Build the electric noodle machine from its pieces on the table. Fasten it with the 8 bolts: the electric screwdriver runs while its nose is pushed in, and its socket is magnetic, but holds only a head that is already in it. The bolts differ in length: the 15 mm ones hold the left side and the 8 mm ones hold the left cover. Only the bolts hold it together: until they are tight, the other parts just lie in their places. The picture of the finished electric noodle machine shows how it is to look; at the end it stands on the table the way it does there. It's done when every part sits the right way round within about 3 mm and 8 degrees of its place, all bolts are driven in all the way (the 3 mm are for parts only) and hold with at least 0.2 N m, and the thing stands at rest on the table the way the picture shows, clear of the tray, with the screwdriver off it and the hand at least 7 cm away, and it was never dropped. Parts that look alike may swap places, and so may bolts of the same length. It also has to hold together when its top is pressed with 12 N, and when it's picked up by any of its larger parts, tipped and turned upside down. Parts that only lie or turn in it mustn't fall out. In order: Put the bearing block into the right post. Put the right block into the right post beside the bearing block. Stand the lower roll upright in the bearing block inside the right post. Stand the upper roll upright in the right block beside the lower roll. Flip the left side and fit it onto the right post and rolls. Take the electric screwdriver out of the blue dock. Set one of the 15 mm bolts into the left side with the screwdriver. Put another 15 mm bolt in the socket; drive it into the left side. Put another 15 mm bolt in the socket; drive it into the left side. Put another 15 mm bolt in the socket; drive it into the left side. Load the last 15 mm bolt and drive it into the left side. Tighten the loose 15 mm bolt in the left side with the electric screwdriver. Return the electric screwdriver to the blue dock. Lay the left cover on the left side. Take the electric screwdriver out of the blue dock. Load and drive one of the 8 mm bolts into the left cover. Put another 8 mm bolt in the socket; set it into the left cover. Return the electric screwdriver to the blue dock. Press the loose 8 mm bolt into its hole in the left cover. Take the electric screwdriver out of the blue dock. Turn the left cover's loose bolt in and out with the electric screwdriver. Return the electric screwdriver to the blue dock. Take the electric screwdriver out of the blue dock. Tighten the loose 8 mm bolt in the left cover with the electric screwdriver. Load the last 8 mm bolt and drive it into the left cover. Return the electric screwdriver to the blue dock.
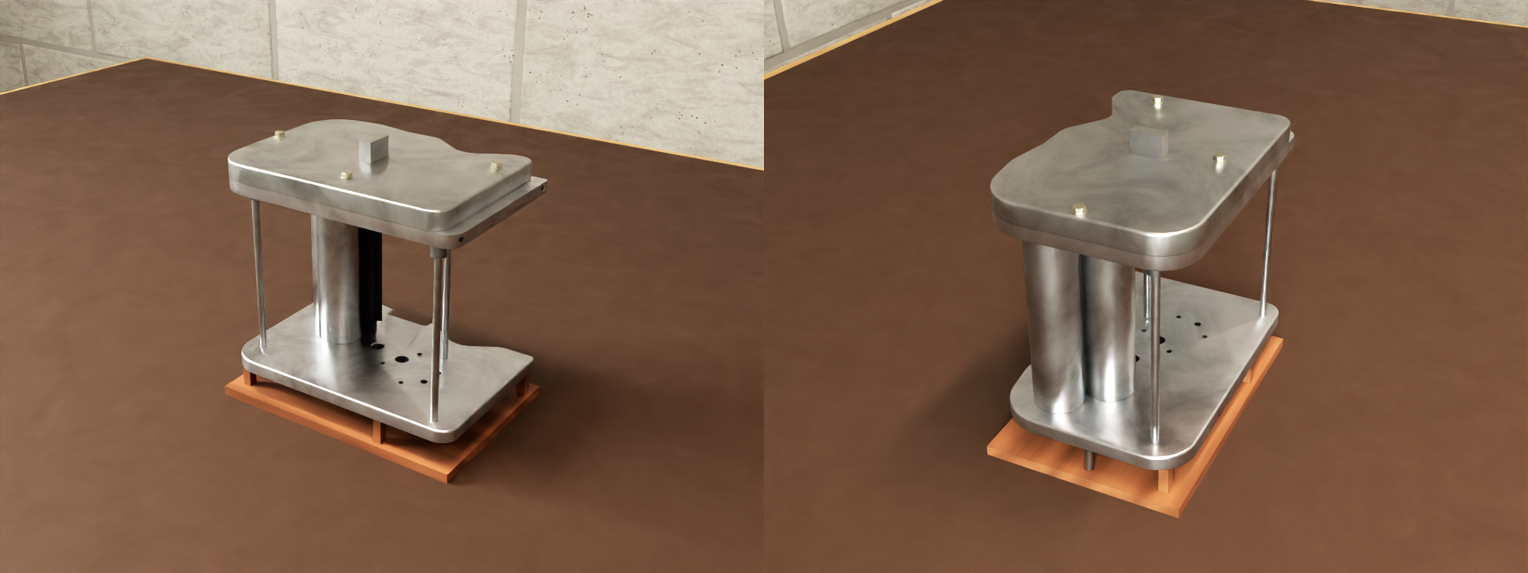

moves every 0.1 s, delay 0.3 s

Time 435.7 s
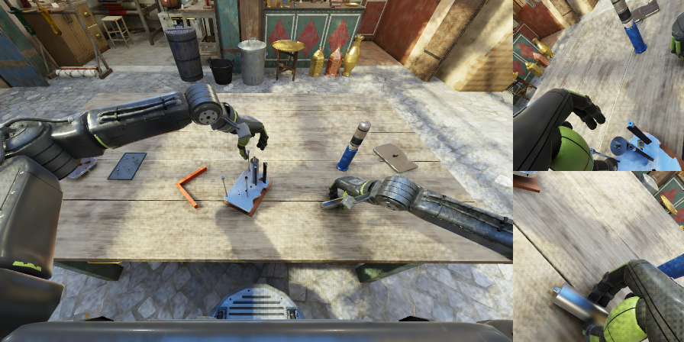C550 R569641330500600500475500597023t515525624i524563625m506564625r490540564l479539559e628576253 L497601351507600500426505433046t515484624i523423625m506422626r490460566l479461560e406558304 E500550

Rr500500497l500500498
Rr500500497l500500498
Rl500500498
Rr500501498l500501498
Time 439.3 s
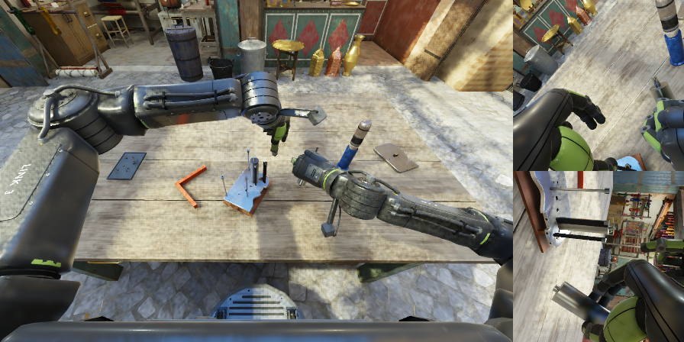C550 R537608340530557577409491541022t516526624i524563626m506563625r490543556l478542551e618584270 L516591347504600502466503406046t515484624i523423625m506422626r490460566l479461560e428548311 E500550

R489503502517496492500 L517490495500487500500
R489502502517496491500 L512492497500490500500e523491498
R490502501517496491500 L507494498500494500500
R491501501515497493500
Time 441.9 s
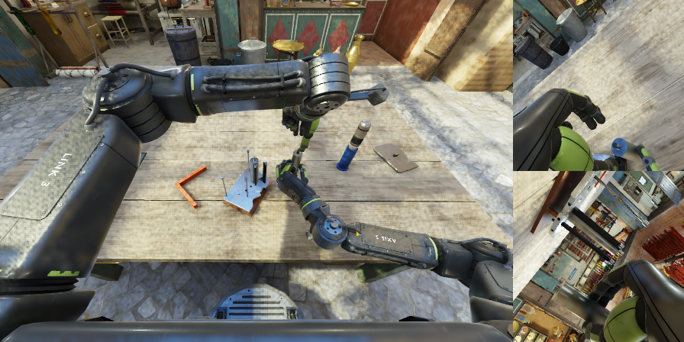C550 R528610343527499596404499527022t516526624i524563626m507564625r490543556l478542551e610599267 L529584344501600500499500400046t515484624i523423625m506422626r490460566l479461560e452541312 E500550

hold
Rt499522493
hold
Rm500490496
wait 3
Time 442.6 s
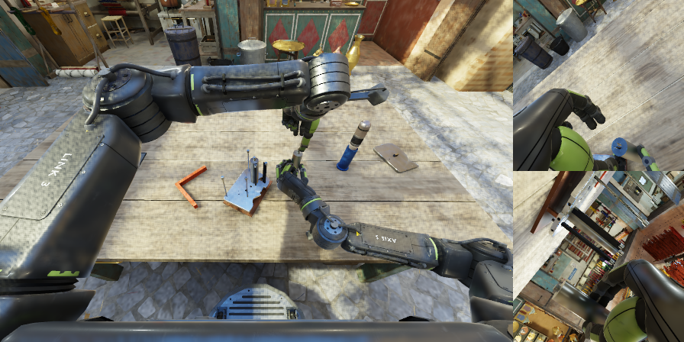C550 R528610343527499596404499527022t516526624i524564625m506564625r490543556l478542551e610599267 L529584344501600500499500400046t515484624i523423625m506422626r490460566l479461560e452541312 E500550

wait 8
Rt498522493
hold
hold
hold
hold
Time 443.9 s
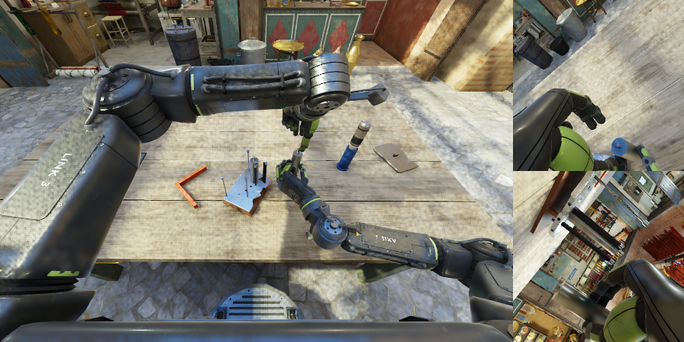C550 R528610343527499596404499527022t516526624i524564625m507564625r490543556l478542551e610599267 L529584344501600500499500400046t515484624i523423625m506422626r490460566l479461560e452541312 E500550

hold
hold
Rt499523493
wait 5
Rt500523493
hold
hold
hold
Ri499490497
Rm499489495
hold
hold
hold
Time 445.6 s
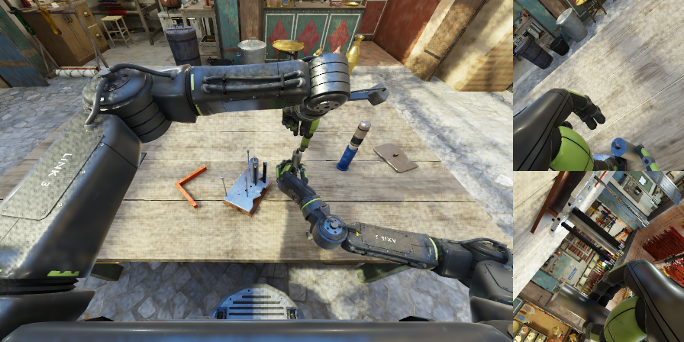C550 R528610343527499596404499527022t515526624i524564625m507564625r490543556l478542551e610599267 L529584344501600500499500400046t515484624i523423625m506422626r490460566l479461560e452541312 E500550

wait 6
Ri498490497 L499500500
L499502501
L499507501
L499511501
L500514500500500500500
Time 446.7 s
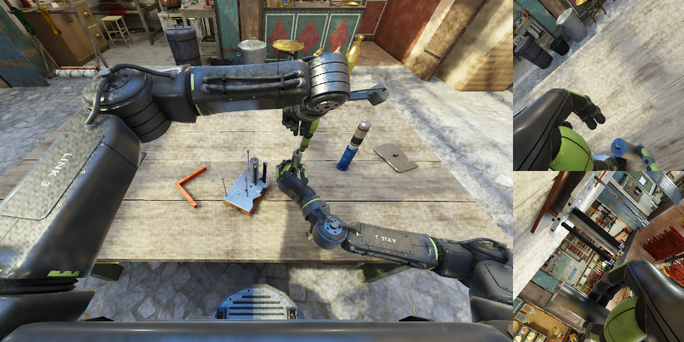C550 R528610343527499596404499527022t515526624i524564625m507564625r490543556l478542551e610599267 L529584344501600500499500400046t515484624i523423625m506422626r490460566l479461560e452541312 E500550

L500515500
L500515500
L499514500
L499511499e501504500
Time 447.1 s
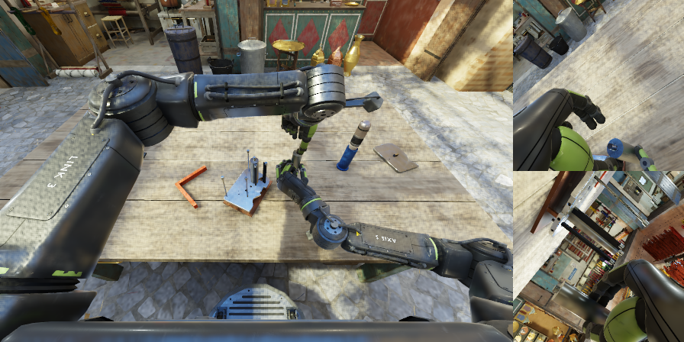C550 R528610343527499596404499527022t515526624i524564625m507564625r490543556l478542551e610599267 L529589345501600500499500400046t515484624i523423625m506422626r490460566l479461560e452544312 E500550

L499509499
L499506499
R499497499 L499503499
hold
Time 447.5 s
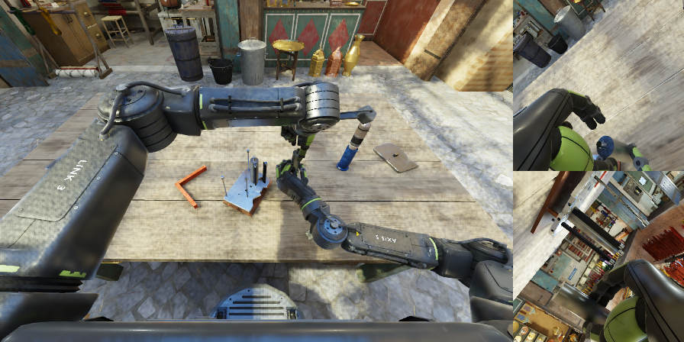C550 R528610343527499596404499526022t515526624i524564625m507564625r490543556l478542551e611600267 L530596346501600500499500400046t515484624i523423625m506422626r490460566l479461560e452547312 E500550

hold
L499499499
hold
hold
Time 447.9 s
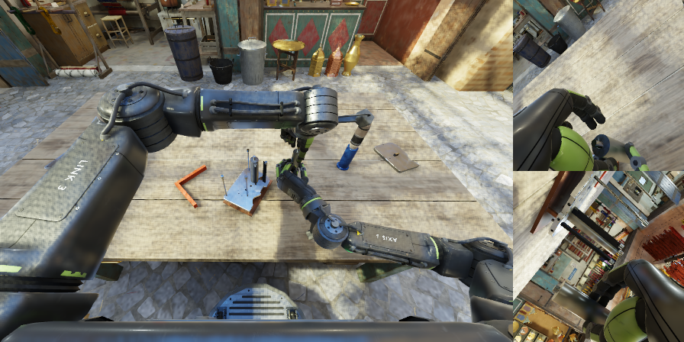C550 R533607347527499596404499527022t516526624i524564625m507564625r490543556l478542551e615596271 L535594350501600500498500400046t515484624i523423625m506422626r490460566l479461560e457544317 E500550

hold
Rt500523492
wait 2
L499498498
L499498496t500497500i500502500m500503500
Lt500495500i500504500m500505500
Lt500495500i500505500m500505500
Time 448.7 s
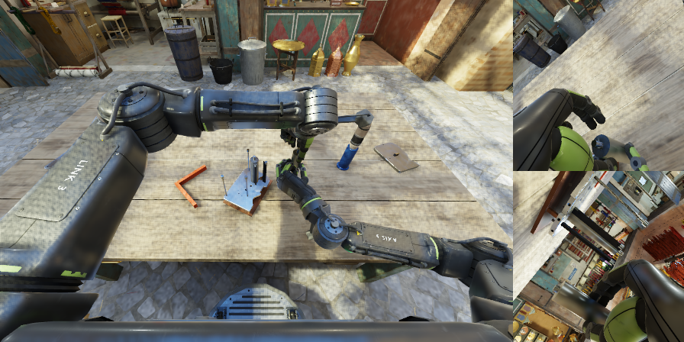C550 R533607347527499596404499527022t516527624i524564626m507564625r490543556l478542551e615596271 L535594350501600500498500400046t515484624i523423625m506422626r490460566l479461560e457544317 E500550

Lt500495500i500504500m500506500
Lt500496500i500504500m500506500
Lt500496500i500504500m500506500
Lt500499500i500504500m500506500
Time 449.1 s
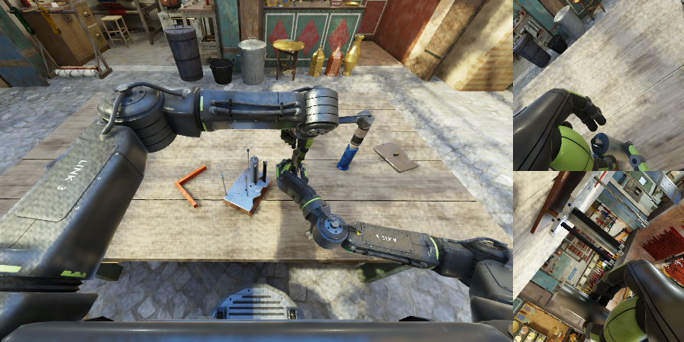C550 R533607347527499596404499527022t516527624i524564626m507564625r490543556l478542551e615597271 L535594349501600500498500400038t515480625i523427625m506427626r490460566l479461560e457544317 E500550

Lt500501500i500504500m500506500
Li500504500m500506500
Li500504500m500506499
Li500504500m500506499
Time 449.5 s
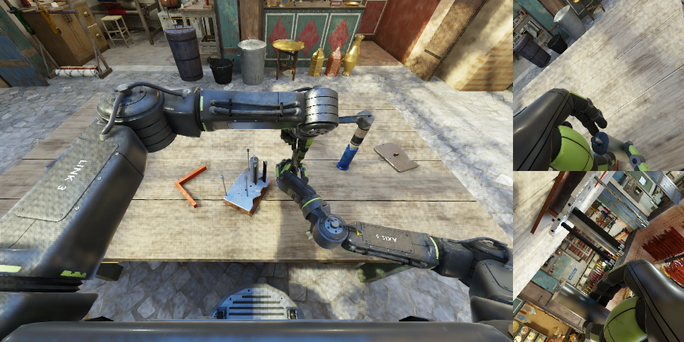C550 R533607347527499596404499527022t516527624i524564626m507564625r490543556l478542551e615596271 L535594349501600500498500400029t515477625i523432625m506434626r490460566l479461560e457544317 E500550

Li500504500m500500499
Li500504500m500499500
Li500505500
Li500505500
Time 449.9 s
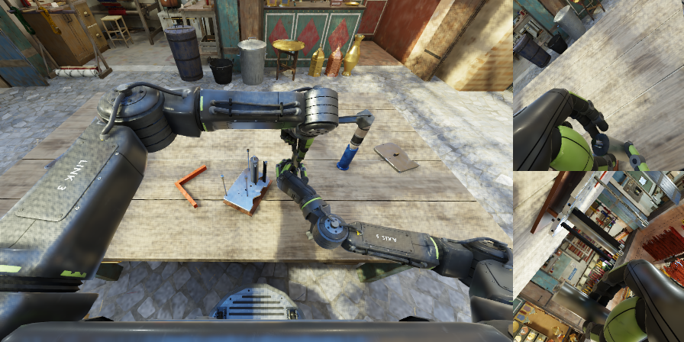C550 R533607347527499596404499527022t516527624i524564626m507564625r490543556l478542551e615596271 L535594349501600500498500400026t515479625i523436625m506440625r490460566l479461560e457544317 E500550

Li500505500
Lt500491499i500502499m500503499r500500499
Lt501482496i499505497m500507497r500500497l500500498
Lt502474493i498509496m499510495
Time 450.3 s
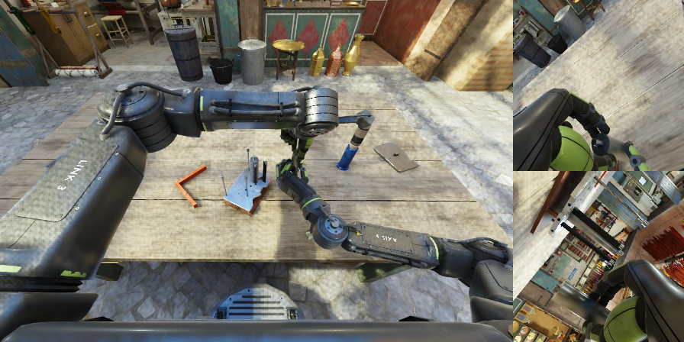C550 R533607347527499596404499527022t516527624i524564626m507564625r490543556l478542551e615596271 L535594349501600500498500400024t515479625i524441626m506439626r490460566l479461560e457544317 E500550

Li498511496m499511495r500500497l501500497
Lt502476493i498512496m499512495r500500497
Rt500520494i498490497m499490496 Ll501500497
Rt500509498i499496499m500495498 Li497511496r500500497
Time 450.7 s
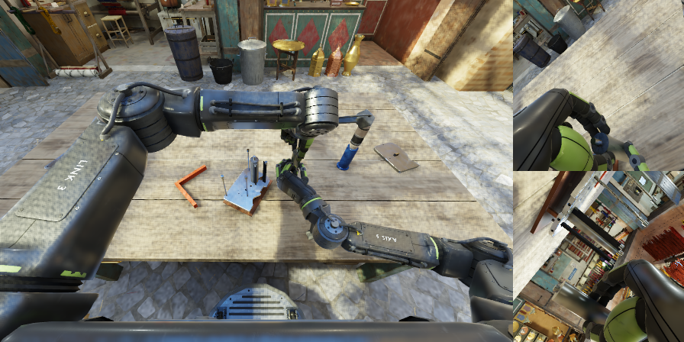C550 R533607347527499596404499527022t516527624i524564626m507564625r490543556l478542551e615596271 L535594349501600500498500400020t515476624i524442625m506439625r490460564l479461558e457544317 E500550

Rt500499500i500501500m500501500 Ll500500498
Rt500497500i500503500m500502500 Lr500499497l500500498
R499499499t500496500i500504500m500504500 Ll500500498
Rt499488500i500515500m500513500r500498502l500499501 Lr500499498l500499498
Rt499485500i500517500m500518500r500498506l500498505 Lr500499498
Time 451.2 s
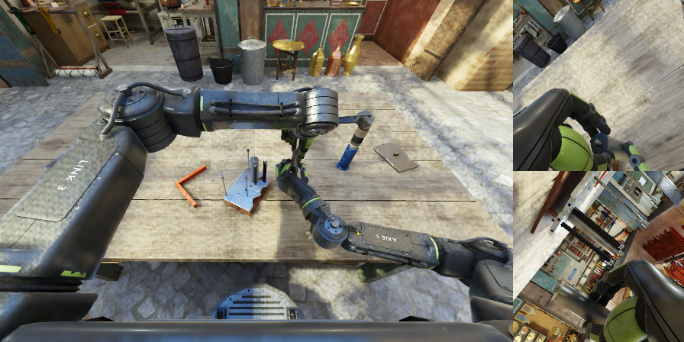C550 R533607347527499596404499527024t516526624i524565626m507565625r490543556l478542551e615596271 L535594349501600500498500400019t515476624i524443625m505440625r490460560l479461555e457544317 E500550

Rt499489500m500514500r500500505l500499504 Ll500499499
Rm500506500r500499503l500499503 Lr500499499l500499499
Rt500499500i500501500r500500502l501498503 Lr500499499
Rl501498503 Ll500499499
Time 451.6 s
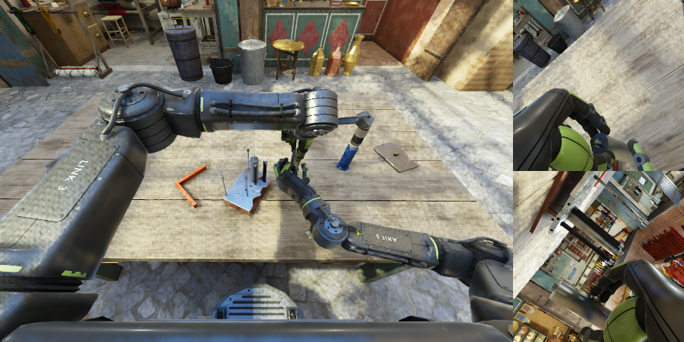C550 R533606347527499596404499527048t515515624i524578626m507577625r491541558l478541552e615596271 L535594349501600500498500400019t515475624i523442625m505440625r490459557l479460552e457544317 E500550

R499499496r500500502 Lr500499499
R498498493r500500502
R496498488l500500501
R495499484r499500502
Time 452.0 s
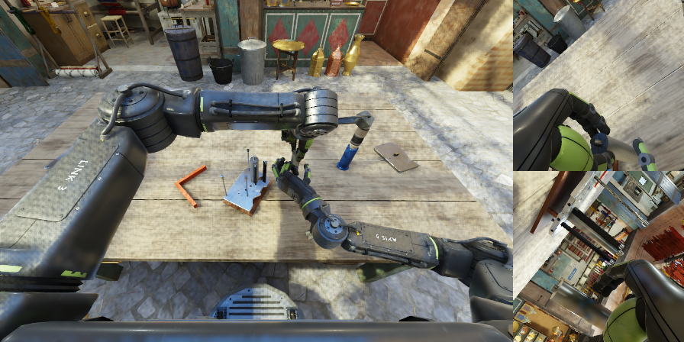C550 R533607347527499596404499527058t515510624i524583626m507583625r490541563l479538557e615597271 L535594349501600500498500400019t515475624i523442625m505440625r490458556l478459551e457544317 E500550

R494499481l500501501
R494499481
R495498483r500500501l500501501 Lm500512494
R497498488
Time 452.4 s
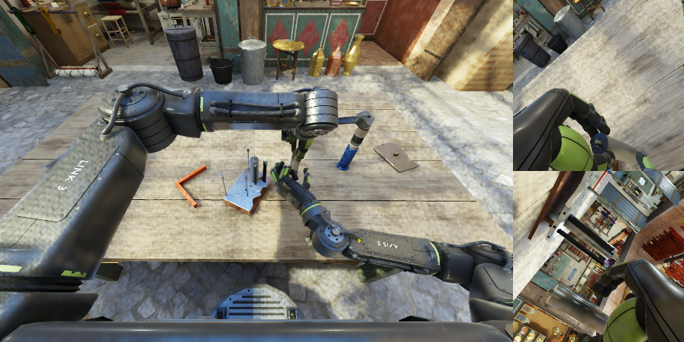C550 R532607342527499596404499527058t515510624i524583626m507583625r490541565l479538559e615598270 L535594349501600500498500400019t515475624i523442625m505440625r490457556l478458551e457544317 E500550

R498499493
hold
hold
hold
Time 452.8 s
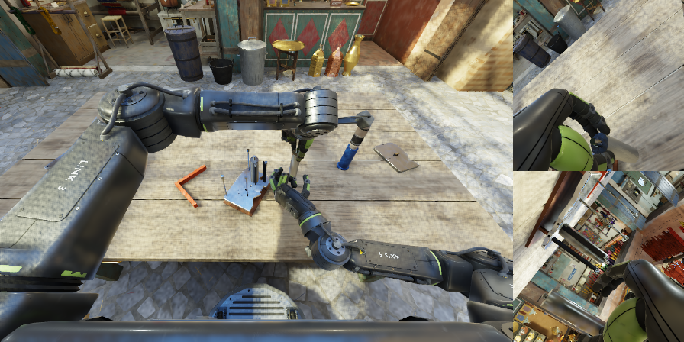C550 R531606336527499596404499527058t515510624i524583626m507583625r490541566l479539560e614600268 L535594349501600500498500400019t515476624i523442625m505440625r490457556l478458551e457544317 E500550

hold
Lt501476493
hold
hold
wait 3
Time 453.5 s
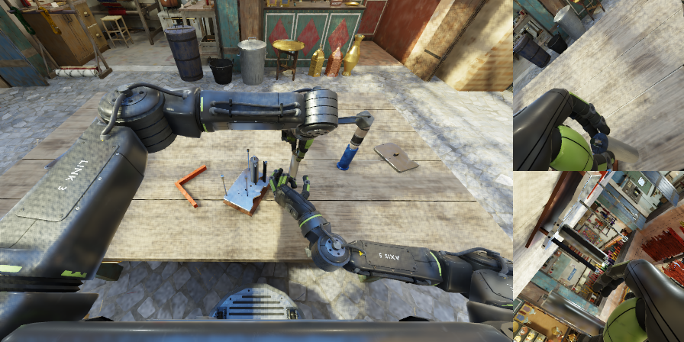C550 R530606336527499596404499527058t515510624i524583626m507583625r490541566l479539560e614600267 L535594349501600500498500400019t515475624i523442625m505440625r490457556l478458551e457544317 E500550

hold
hold
hold
hold
hold
hold
hold
hold
hold
hold
Lt502476493
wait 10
Li498512495
hold
hold
hold
hold
hold
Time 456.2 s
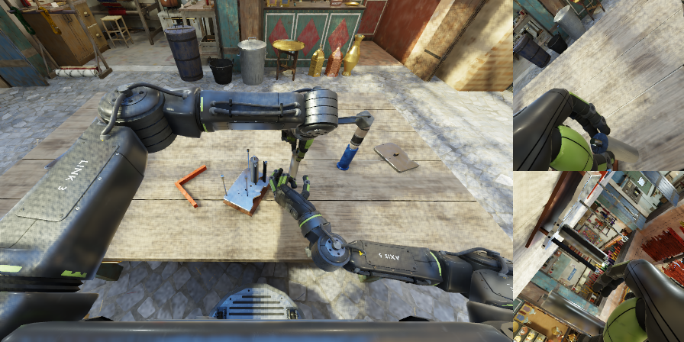C550 R530606336527499596404499527058t515510624i524583626m507583625r490541566l479539560e614600267 L535594349501600500498500400019t515476624i524443625m506440625r490457556l478458551e457544317 E500550

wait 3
L499494499
L498488499500501500500
L497480499500502500500m500513494
L496470499500503500500t503476493
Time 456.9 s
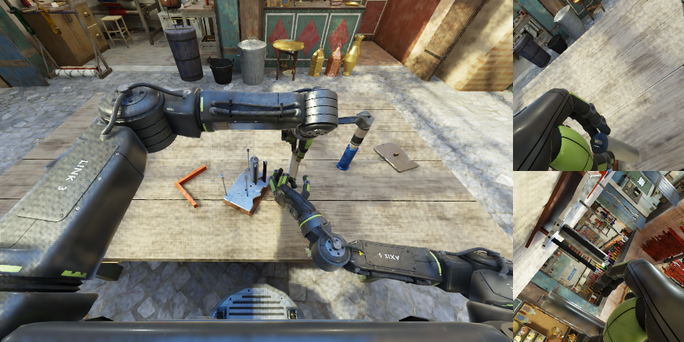C550 R530606336527499596404499527058t515510624i524583626m507583625r490541566l479539560e614600267 L535594349501600500498500400019t515476624i524443625m506440625r490457556l478458551e457544317 E500550

R499498500499499500500 L493465500500505500500
R499497503497498500500 L489463501500506500500
R500495507494496500500 L484467505500508500500t502476493
R501493511492494499500 L479474508500510500500e476489498
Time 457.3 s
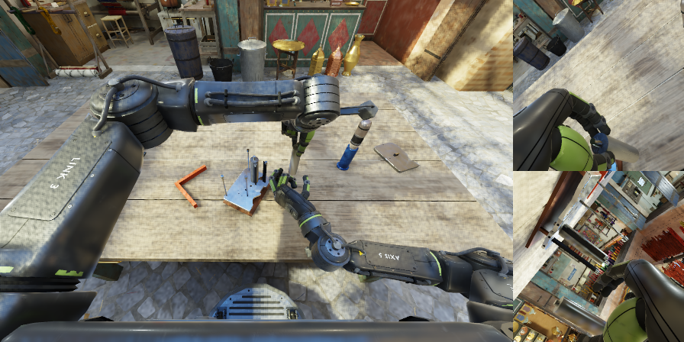C550 R530606336527499596404499527058t515510624i524583626m507583625r490541566l479539560e614600267 L534587349501600500495500400019t515476624i524443625m506440625r490457556l478458551e456541317 E500550

R503491515489493499500 L472484511500511500500
R504490518487491499500 L467491512500513500500
R504489519486490500500 L467495513500513500500
R504489520485490500500 L470496512500512500500
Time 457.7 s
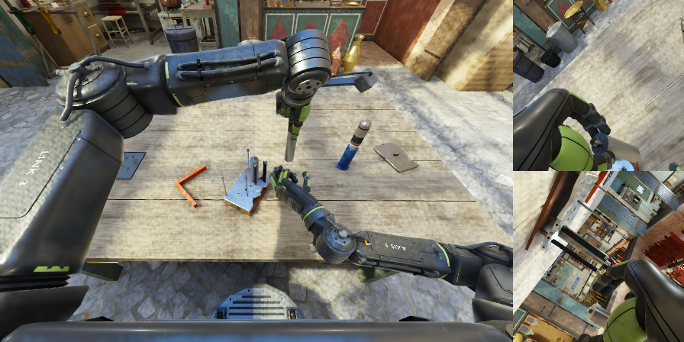C550 R531605339522507597402501522058t515510624i524583626m507583625r490541566l479539560e617595270 L528575352501600500484500401019t515476624i524443625m506440625r490457556l478458551e448536316 E500550

R503489520485490499500 L478497509500509500500
R504489520485491499500 L487497505500506499500
R505491520485491500500 L494498502500503500500
R504494519485490500500 L497497500500501500500
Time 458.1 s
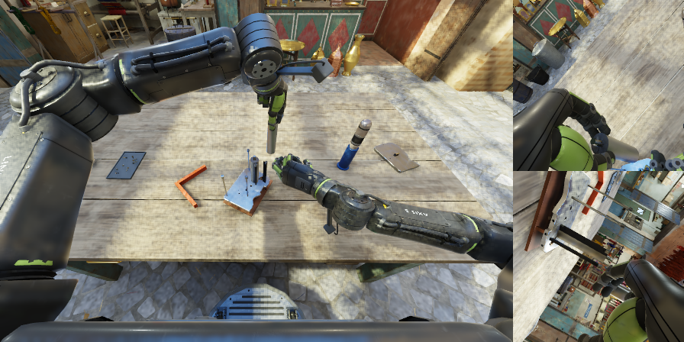C550 R532602347509526596400505507058t515510624i524583626m507583625r490541566l479539560e623580274 L515573358501600500466500406019t515476624i524443625m506440625r490457556l478458551e433538315 E500550

R503497516486491500500e496453516
R501499513488492500500
R499502511490493500500e487451518
R503502513492496499500e485457516
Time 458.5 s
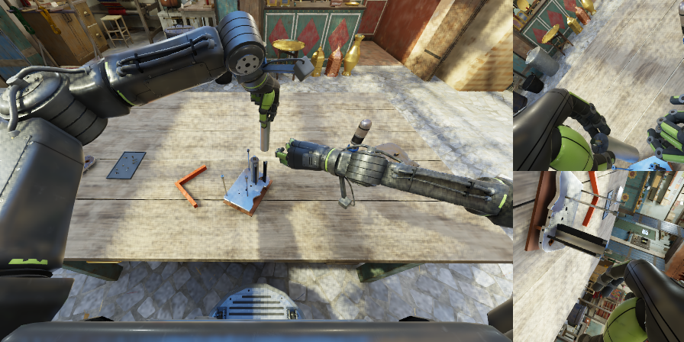C550 R534600356496546589401506492058t515510624i524583626m507583625r490541566l479539560e625563280 L512573360501600500461500408019t515476624i524443625m506440625r490457556l478458551e429539315 E500550

R505502513493498499500e489477511 L499497499
R503505508493497499500e493499507
R499501507494495500500
R499504507494495500500
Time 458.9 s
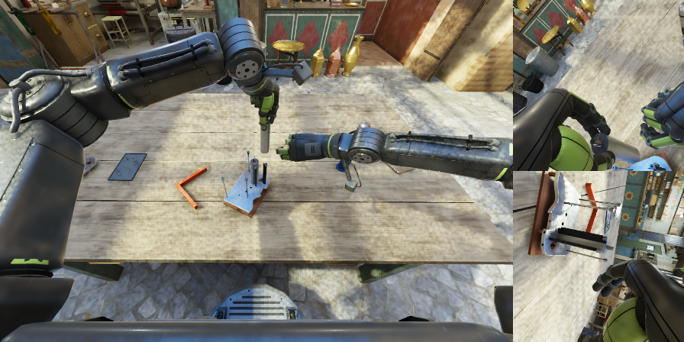C550 R529606358487558580402504481058t515510624i524583626m507583625r490541566l479539560e616549283 L507577355501600500461501408019t515476624i524443625m506440625r490457556l478458551e424543310 E500550

R501506511492495500500
R502509517488492499500
R502510521486490499500
R502509522486490500500
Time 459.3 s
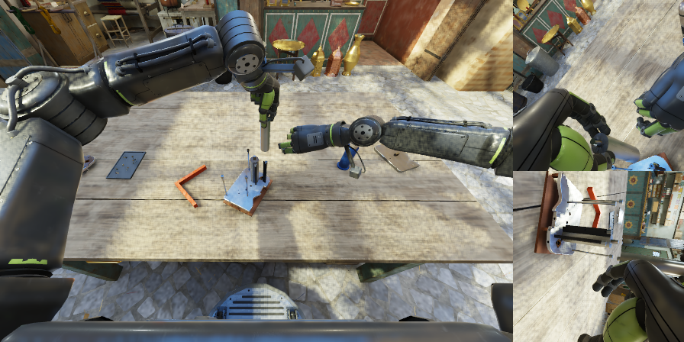C550 R536603366484566574403503476058t515510624i524583626m507583625r490541566l479539560e619547289 L512573359501600500461500408019t515476625i524443625m506440625r490457556l478458551e429539314 E500550

R502508519487491500500e470509525
R502508516488493499500
R501506512491495499500
R501505508494496499500
